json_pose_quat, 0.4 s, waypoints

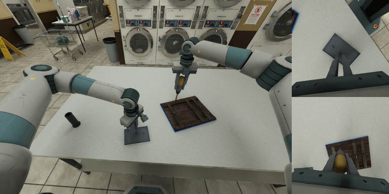R 695 -185 173, 0 0 -100, -1 -100 0, 35. L 453 88 39, 0 0 -100, -85 52 0, 15. Base. Camera 138 4 616, 72 4 -70, 5 -100 0
{"right": {"position": [0.695, -0.185, 0.173], "rotation": [0.002, 1.000, -0.005, -0.001], "gripper": 0.035}, "left": {"position": [0.453, 0.088, 0.039], "rotation": [0.000, -0.491, 0.871, 0.000], "gripper": 0.015}, "base": [0.000, 0.000, 0.000]}

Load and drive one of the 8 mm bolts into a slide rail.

{"right": {"position": [0.695, -0.185, 0.167], "rotation": [0.001, 1.000, -0.005, -0.001], "gripper": 0.025}, "left": {"position": [0.453, 0.088, 0.038], "rotation": [0.000, -0.490, 0.871, 0.000]}}
